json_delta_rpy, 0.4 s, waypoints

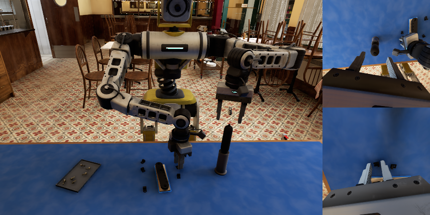R 387 8 23, 0 0 -100, 95 31 0, 26. L 409 172 245, 0 0 -100, -34 -94 0, 62. Base. Camera 1024 -98 588, -90 4 -44, 4 100 2

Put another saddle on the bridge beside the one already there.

{"right": {"position": {"x": 1.3, "y": -0.5, "z": -14.4}, "rotation": {"roll": 0.4, "pitch": -0.2, "yaw": -0.5}}, "base": {"forward": -0.1, "left": 0.0, "turn_left": 0.0}}
